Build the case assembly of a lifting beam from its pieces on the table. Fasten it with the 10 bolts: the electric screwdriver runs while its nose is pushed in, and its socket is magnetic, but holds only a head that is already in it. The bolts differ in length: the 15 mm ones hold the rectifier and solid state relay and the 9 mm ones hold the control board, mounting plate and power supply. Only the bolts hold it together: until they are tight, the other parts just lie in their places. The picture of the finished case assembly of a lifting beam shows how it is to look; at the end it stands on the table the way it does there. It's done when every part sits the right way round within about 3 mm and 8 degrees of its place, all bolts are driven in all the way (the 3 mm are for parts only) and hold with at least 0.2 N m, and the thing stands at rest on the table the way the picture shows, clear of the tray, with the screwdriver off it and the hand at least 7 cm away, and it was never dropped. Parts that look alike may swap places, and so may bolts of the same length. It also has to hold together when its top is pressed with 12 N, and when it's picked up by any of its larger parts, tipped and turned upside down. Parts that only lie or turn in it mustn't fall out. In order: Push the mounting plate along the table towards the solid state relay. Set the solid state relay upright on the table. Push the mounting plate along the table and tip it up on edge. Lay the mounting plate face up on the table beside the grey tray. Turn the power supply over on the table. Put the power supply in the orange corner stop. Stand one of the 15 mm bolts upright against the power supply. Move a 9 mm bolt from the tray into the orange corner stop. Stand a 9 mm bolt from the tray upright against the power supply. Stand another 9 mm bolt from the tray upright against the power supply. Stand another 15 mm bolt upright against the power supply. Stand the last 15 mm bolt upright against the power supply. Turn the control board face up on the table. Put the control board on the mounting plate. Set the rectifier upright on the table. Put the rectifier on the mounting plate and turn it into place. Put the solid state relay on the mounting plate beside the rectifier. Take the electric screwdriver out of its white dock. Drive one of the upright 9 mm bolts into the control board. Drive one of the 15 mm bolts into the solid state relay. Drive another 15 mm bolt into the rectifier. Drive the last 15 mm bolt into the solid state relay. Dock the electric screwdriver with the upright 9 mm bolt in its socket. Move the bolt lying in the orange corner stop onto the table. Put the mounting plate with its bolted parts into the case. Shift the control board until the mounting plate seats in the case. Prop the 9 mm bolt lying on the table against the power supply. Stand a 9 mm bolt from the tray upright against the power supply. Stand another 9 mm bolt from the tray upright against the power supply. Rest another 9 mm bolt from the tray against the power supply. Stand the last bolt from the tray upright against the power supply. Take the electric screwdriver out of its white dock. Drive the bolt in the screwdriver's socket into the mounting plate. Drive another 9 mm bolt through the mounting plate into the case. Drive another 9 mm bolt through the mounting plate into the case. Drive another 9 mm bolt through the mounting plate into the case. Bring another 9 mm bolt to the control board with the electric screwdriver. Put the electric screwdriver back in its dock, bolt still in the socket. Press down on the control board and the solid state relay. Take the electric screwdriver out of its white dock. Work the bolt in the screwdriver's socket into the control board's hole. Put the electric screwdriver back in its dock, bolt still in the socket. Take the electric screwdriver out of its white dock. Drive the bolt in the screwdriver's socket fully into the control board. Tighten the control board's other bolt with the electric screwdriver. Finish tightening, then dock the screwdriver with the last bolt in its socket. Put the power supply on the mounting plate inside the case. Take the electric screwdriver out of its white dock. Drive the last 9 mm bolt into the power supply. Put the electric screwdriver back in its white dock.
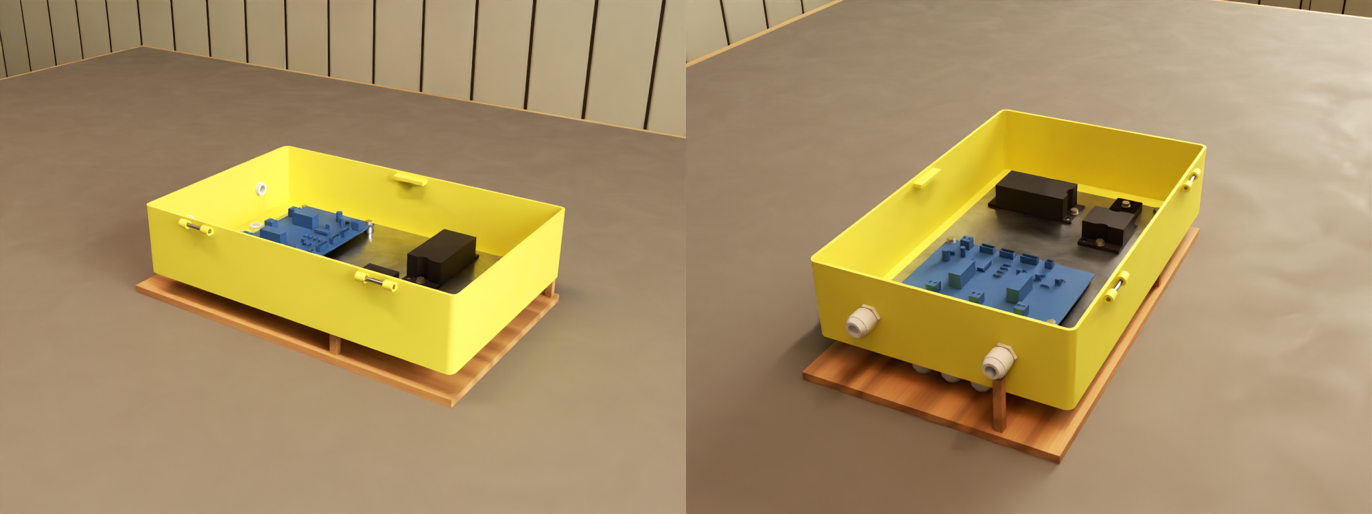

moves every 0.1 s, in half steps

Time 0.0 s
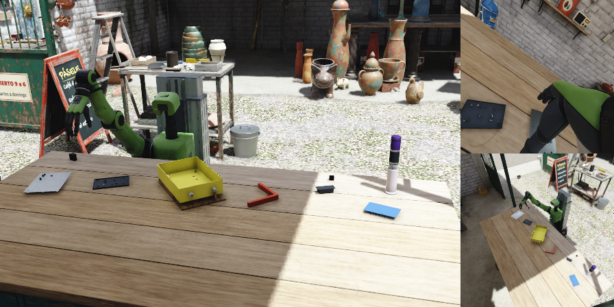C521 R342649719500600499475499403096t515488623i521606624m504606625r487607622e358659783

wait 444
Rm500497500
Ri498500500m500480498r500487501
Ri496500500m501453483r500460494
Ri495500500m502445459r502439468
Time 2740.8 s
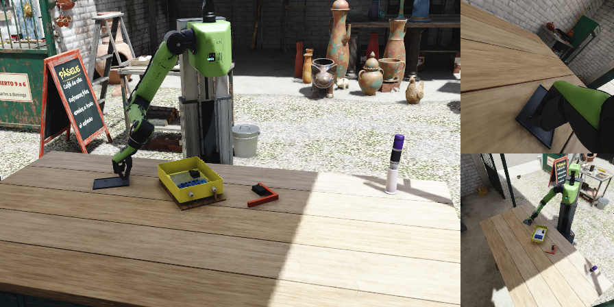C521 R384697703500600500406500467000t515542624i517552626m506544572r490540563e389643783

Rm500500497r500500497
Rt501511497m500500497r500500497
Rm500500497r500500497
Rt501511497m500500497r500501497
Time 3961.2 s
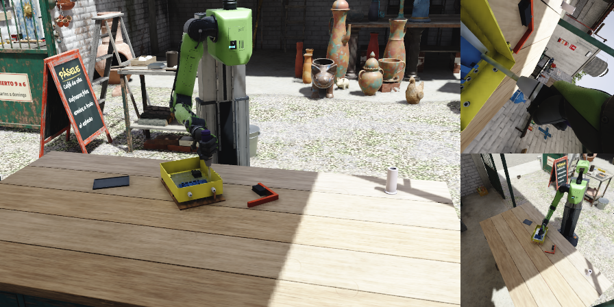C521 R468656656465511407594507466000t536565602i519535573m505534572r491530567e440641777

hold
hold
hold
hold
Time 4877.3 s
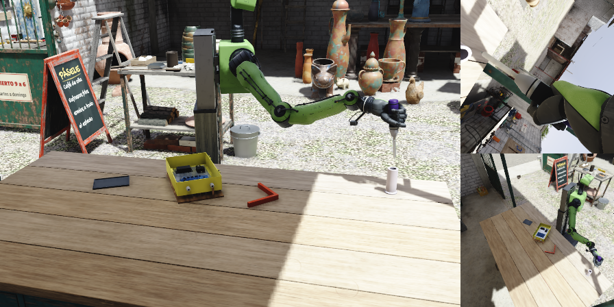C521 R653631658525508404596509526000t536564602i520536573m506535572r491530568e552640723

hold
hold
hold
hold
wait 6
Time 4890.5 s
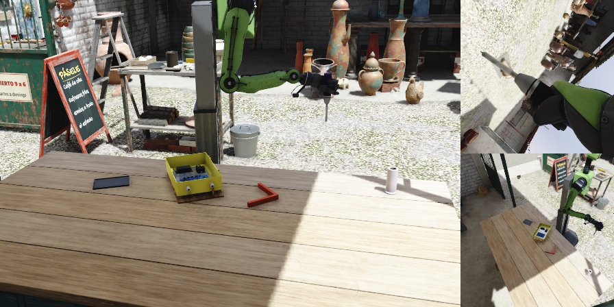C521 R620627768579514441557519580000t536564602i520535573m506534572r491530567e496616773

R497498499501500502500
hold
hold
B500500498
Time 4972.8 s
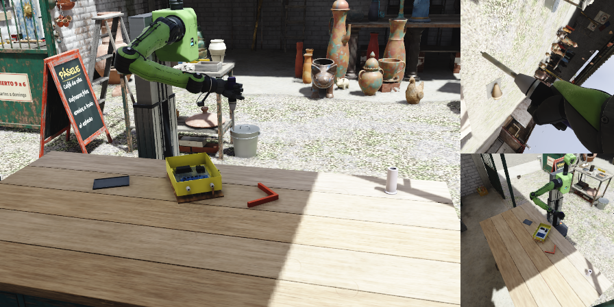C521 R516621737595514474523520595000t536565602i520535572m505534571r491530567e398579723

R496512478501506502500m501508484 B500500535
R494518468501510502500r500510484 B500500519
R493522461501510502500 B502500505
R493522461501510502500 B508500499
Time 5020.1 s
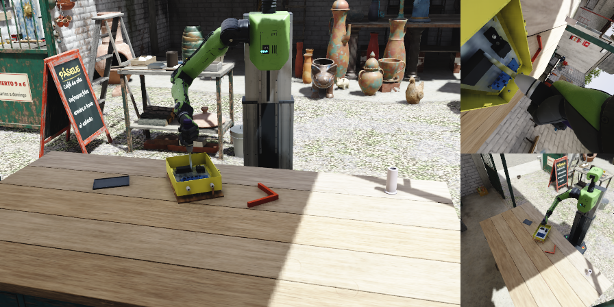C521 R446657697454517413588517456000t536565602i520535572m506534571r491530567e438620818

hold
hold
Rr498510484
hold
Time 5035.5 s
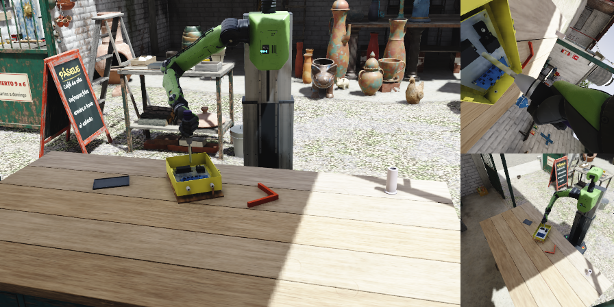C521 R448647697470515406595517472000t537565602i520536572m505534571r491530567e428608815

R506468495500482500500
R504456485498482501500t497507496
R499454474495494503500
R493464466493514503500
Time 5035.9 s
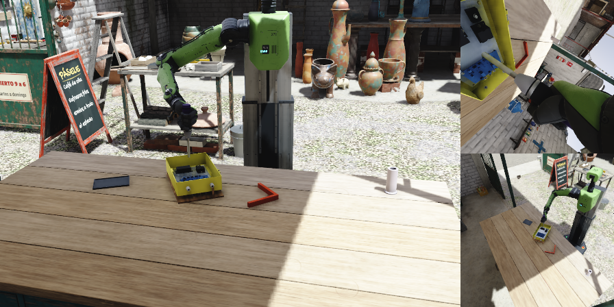C521 R449639693476512404596518479000t537565602i520536572m505534571r491530567e424600811

R493476466492530502500
R494484469494536501500
R498490472496538502500
R503494474498538501500i502507482r498510484
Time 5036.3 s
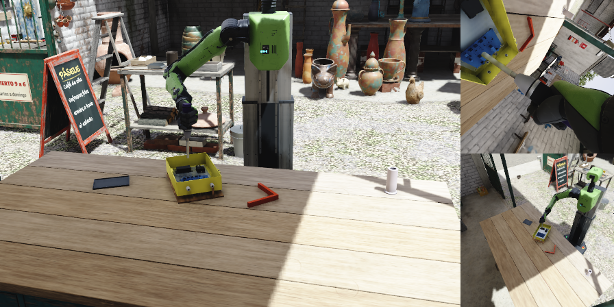C521 R446636687452507412587518454000t537565602i520536572m505534571r491530567e431614810

R512498470500538500500m499508485
R521500461502536499500
R540504448505530496500r499510484
R558510440507522492500
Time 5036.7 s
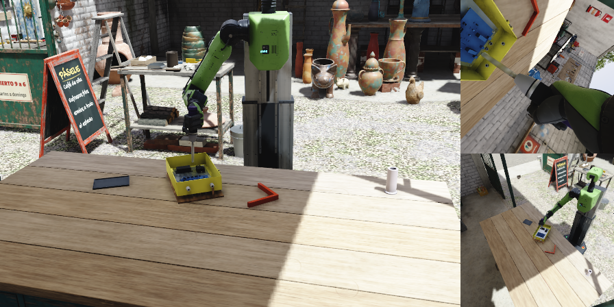C521 R451637677433509426574517435000t537565602i520535571m505534571r491530566e453636801

R567518440509512491500m500508485
R566526449508504494500t497507495
R553534468506498495500
R537542485
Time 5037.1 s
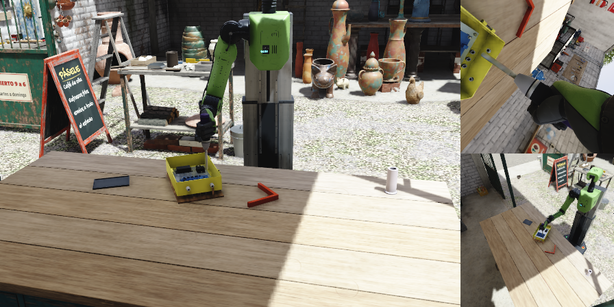C521 R462643667431514429572518433000t536566601i520536571m505534570r491530566e475645788

R521542497r500510484
R510536502501498497500m501508486
R506528504
R506522504t498506497
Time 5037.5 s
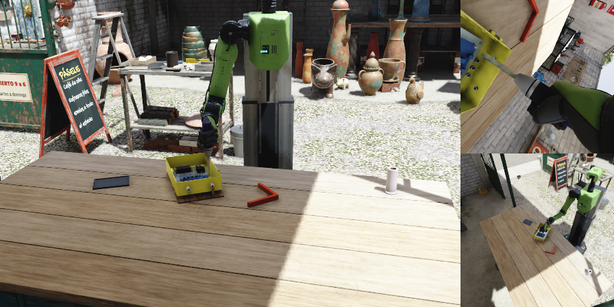C521 R464650667432515428573517434000t536566601i520536571m506534571r491530566e478646788

R506514504
hold
hold
Ri501507483
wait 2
R503500501m500508486r499510484
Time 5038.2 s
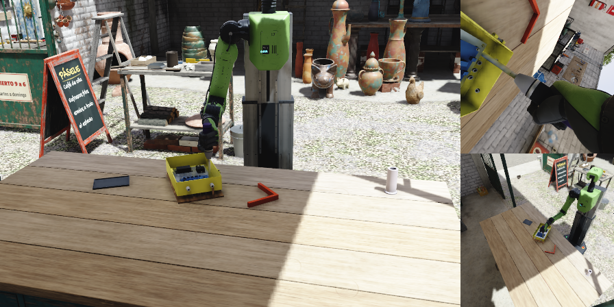C521 R464651667432515428573517434000t537565602i520536571m506534571r491530566e479647789

hold
hold
hold
hold
hold
Rt497506497
hold
Ri502507483
hold
Rt497506496
hold
hold
hold
hold
hold
hold
Rm499508486
hold
hold
Rm500508486
hold
hold
hold
Rt498505497
hold
hold
Rr499510485
Rm501508486
hold
hold
hold
hold
hold
Rm500508486
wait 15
R504500503
R506502504
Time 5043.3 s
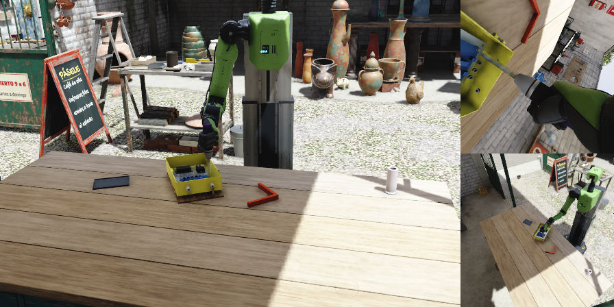C521 R464651667432515428573517434000t537565602i520536571m506534571r491530566e479647789

R506504504
hold
R504502503502500499500t497505498
R504504503
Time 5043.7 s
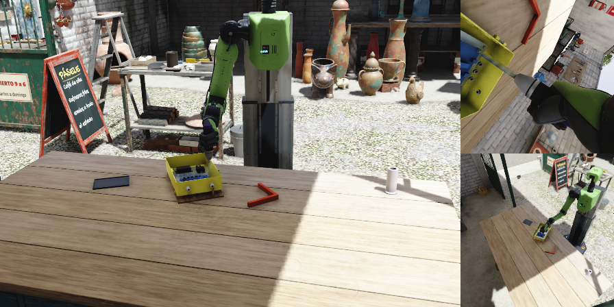C521 R464652667432515428574517435000t536565602i520536571m506534571r491530566e479647789

R504508503
R503506501
R503504501m499508486
hold
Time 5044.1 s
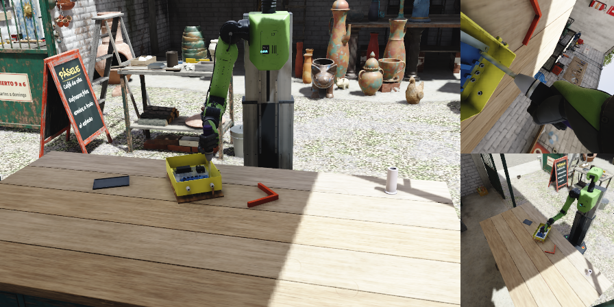C521 R464654667432515428574517435000t536565603i520536571m505534571r491530566e480647789

Rt497505496i502507482r500510485
Rm500508486
hold
hold
hold
Rt498505498
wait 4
R504500503m501508486
R504504503
R503506501r499510484
R500504500
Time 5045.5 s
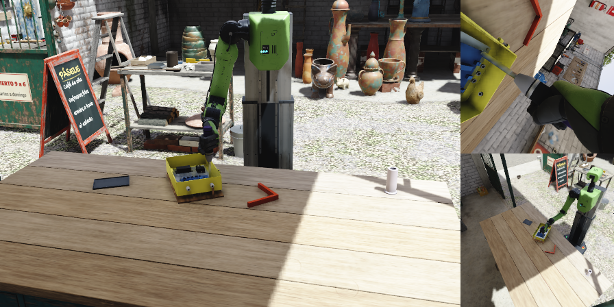C521 R464654667432515428574517435000t537565602i520535571m506534571r491530566e480647790

R498502501t497506496m500508486
R498502501
R498504501
R497506499
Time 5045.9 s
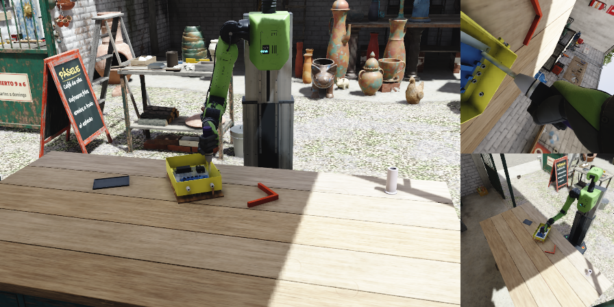C521 R464655667432516428574517434000t536565601i520535571m506534571r491530566e480647789

R495508498t498506497i502507483
R495508498
hold
hold
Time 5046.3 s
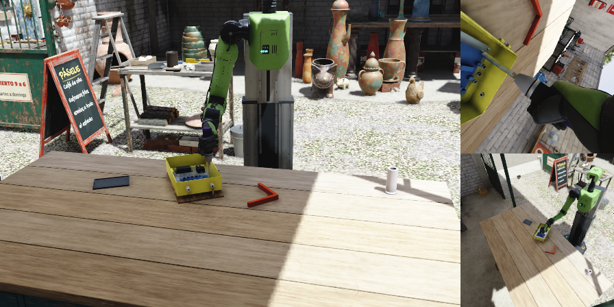C521 R464655667432516428573517434000t537565602i520536571m506534571r491530566e480647789

hold
R495508498
hold
R495508498
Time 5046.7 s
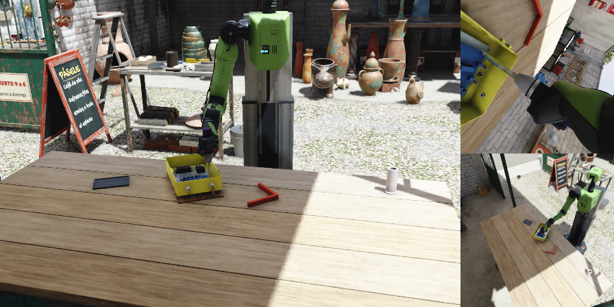C521 R464656667432517428573517434000t537565602i520536571m506534571r491530566e480647789

Rr499510485
R495508498
Rm500508486
hold
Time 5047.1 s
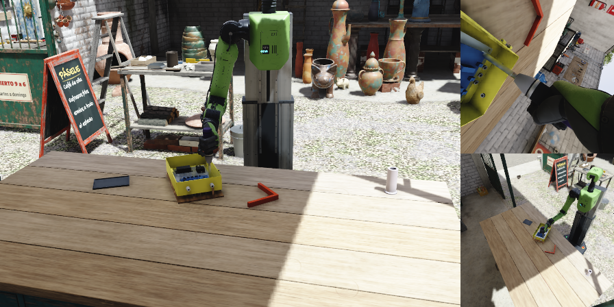C521 R464656667432516428574517434000t537565602i520536571m505535571r491530566e480647789

hold
hold
hold
hold
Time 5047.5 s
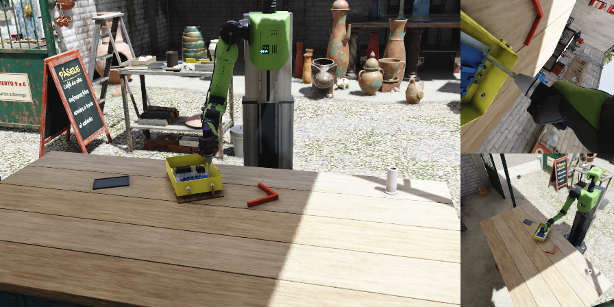C521 R464656667432517428573517434000t537565602i520536571m505535571r491530566e480647789

hold
Ri501507483
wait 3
Rt497506496
R495504498r499510484
R498500501
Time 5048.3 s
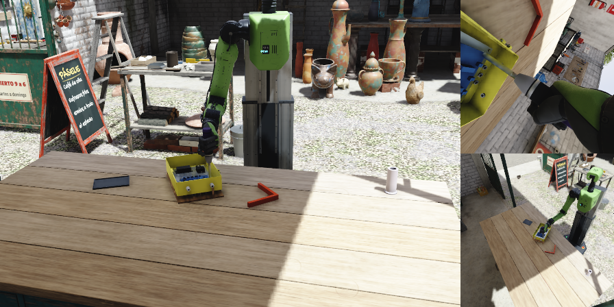C521 R464656667432517428573517434000t536565602i519536571m505535571r491530566e480647789

R501498502
R503498501i502507483
R503500501
R503500501
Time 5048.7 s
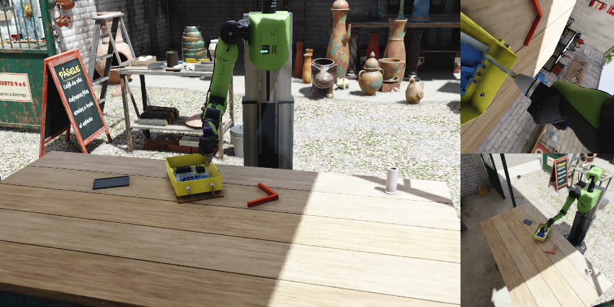C521 R464655667432516428574517435000t536565601i520536571m505535571r491530566e480647789

hold
hold
hold
R501500502
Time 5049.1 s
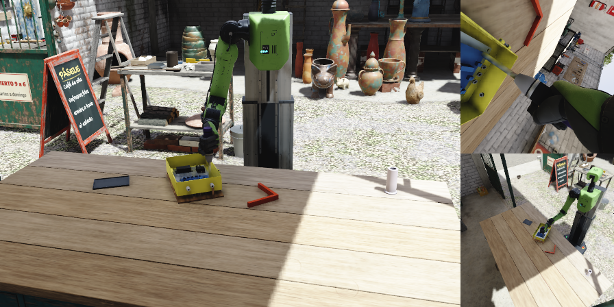C521 R464655667432516428574517435000t536565601i520536571m505535571r491530566e480647789

hold
Rt498506497
hold
hold
Rr500510485
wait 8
R504498503
R504496503
R505494502
R505490502
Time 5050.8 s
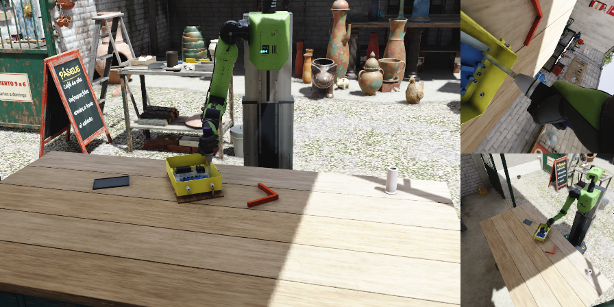C521 R464655667432516428574517435000t536565602i520536571m505535571r491530566e480647790

R505486502
R504484503r499510484
R504486503
R504488503
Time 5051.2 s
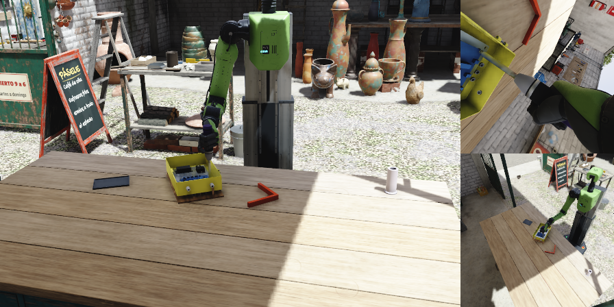C521 R464652668432515428574517435000t536565602i520536571m505535571r491530566e479647789

R504490503
R504494503
hold
hold
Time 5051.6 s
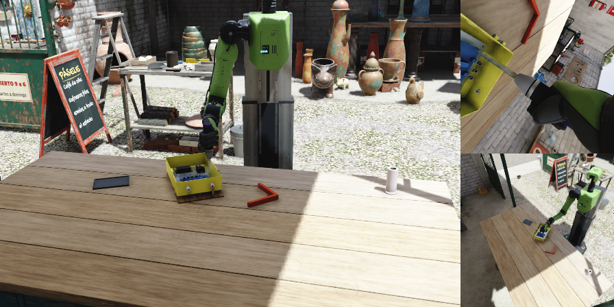C521 R464651668432515428574517434000t536565602i520536571m505535571r491530566e479647789

hold
hold
Rt497506496
hold
hold
Ri502507482
Rm500508485
hold
hold
hold
hold
Rt498505497
hold
hold
hold
hold
Rr498510485
Ri502507483m500508486
hold
Rt497505498
Rr499510485
hold
hold
hold
hold
Rr500510485
Rt498506496
hold
hold
hold
hold
hold
hold
hold
hold
hold
hold
hold
hold
Rr499510484
hold
Rt497505497
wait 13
Ri501507483
hold
hold
R503492501
R503484501
R503472501
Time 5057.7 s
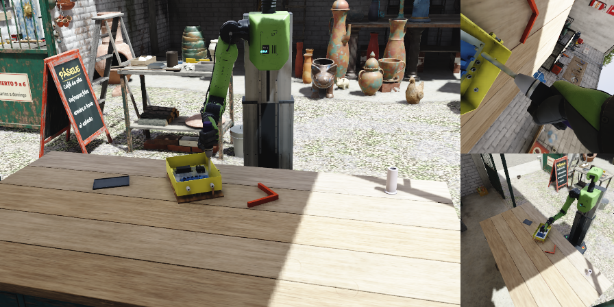C521 R464649668432515428573517434000t536565602i519536571m505534570r491530566e479647789

R504462503501502497500
R503444501
R501432502502502499500
R487426491502506499500r499510485
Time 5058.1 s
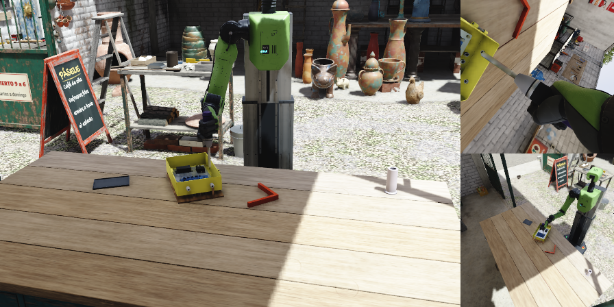C521 R464638668431516429572517433000t536565602i519536571m505534570r491530566e477646786

R469428477502508499500
R447444459502512499500
R431466448503512501500i502507483
R422484448502512499500
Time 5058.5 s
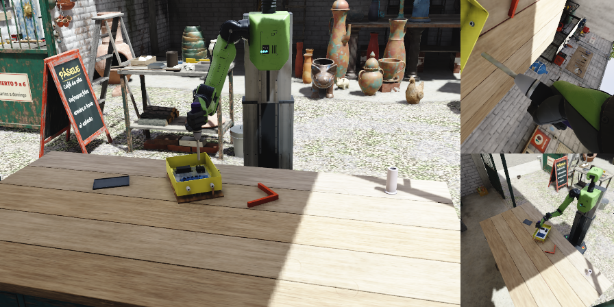C521 R452628659425515436566518427000t536565602i520536571m505534570r491530566e471641775

R424496456500512500500
R430500464499510498500
R437504470501510497500
R449504476501508497500
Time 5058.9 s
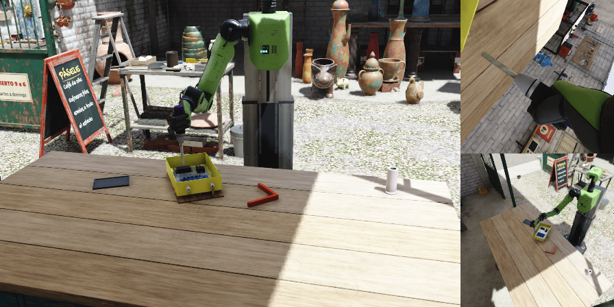C521 R437628651420516442560518422000t536565602i520536571m505534570r491530566e464635767

R459506484499506498500
R476504491
hold
R503498501502500499500
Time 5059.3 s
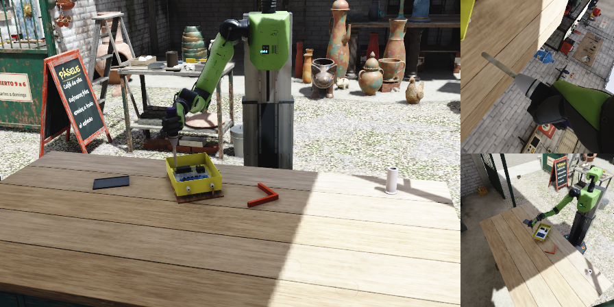C521 R432629650419515443559517421000t536565602i520536571m505534570r491530566e462633765

R505498502m501508486
hold
hold
R506500499m500508486 B500500503
R515500495501498497500 B500500510
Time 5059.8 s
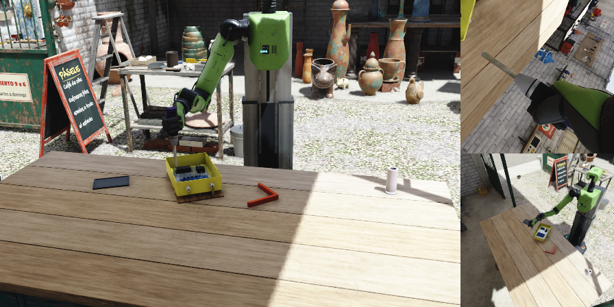C521 R432629649419515443559517421000t536565602i520536571m506534570r491530566e462633765

R531500485499496498500t498506497 B500500520
R543498475500494500500 B500500529
R553498471502492499500 B500500538
R556498473502492499500 B500500546
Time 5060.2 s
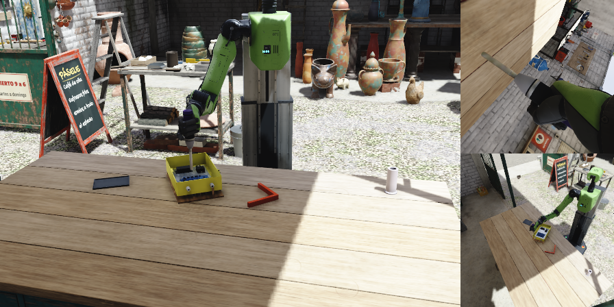C521 R452629638426515435567517428000t537565602i520536571m506534570r491530566e472634756

R556500478501492497500 B500500553
R551498482499492498500 B500500560
R549498486502492499500 B500500566
R548500489502494499500 B500500572
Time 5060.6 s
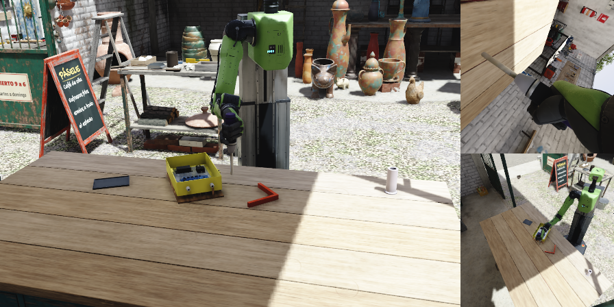C521 R488629624440515422580517442000t537565602i520536571m506534570r491530566e491635742

R545498492502494499500 B500500576
R540498496501494497500 B500500581
R536498501501494497500 B500500584
R530498503 B500500586
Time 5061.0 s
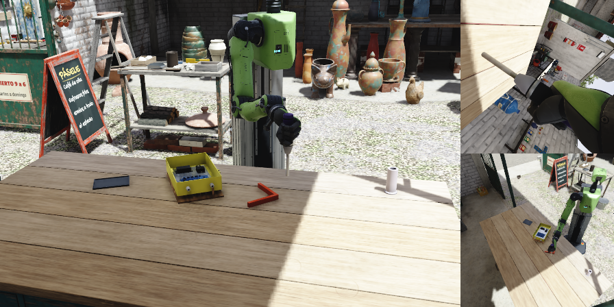C521 R546629616465515408593517467000t537565602i520536571m506534570r491530566e514634732

R522498505500496500500 B500500586
R515498504 B500500587
Rt497506496 B500500586
Rm500508486 B500500585
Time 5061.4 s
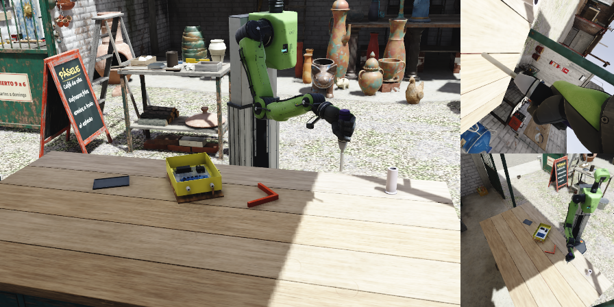C521 R598629624490515402598517493000t537565602i520536571m506534570r491530566e537634728

R497498504 B500500582
R491498500 B500500578
R483498497503502501500 B500500573
R477496493502504499500 B500500568
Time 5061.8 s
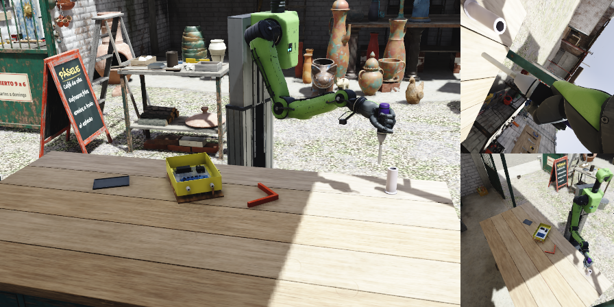C521 R638629640512515402597517514000t536565602i520536571m506534570r491530566e556634728

R473498489502504499500 B500500562
R471500485502504499500 B500500555
R465500481503506501500 B500500547
R461498479503506501500 B500500540
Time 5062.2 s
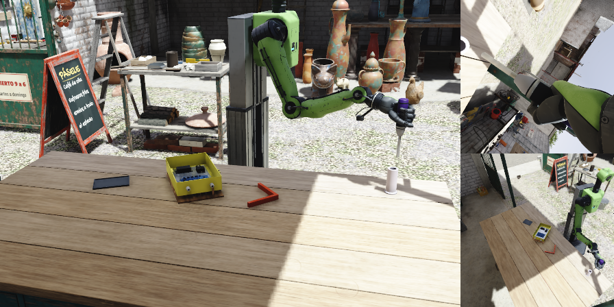C521 R659629653524515404595517527000t536565602i520536571m506534570r491530566e565635728

R459496475500506500500 B500500531
R459498473500506500500 B500500522
R454500469503508501500 B500500513
R453498467503508501500
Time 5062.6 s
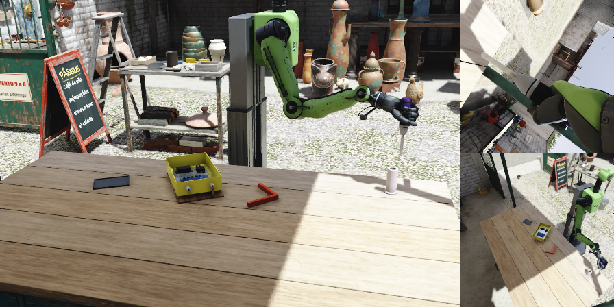C521 R662629655526515405594517529000t536565602i520536571m506534570r491530566e565634725

R458498471502506499500
R466498479502504499500
R479496488503504501500t498505497
R489498496501502502500
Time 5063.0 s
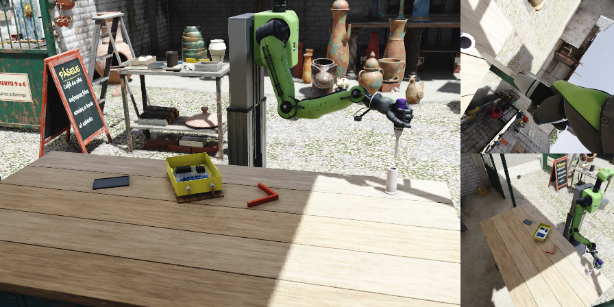C521 R655629650522516404595517525000t536565602i520536571m506534570r491530566e559633721

hold
hold
hold
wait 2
R499498503
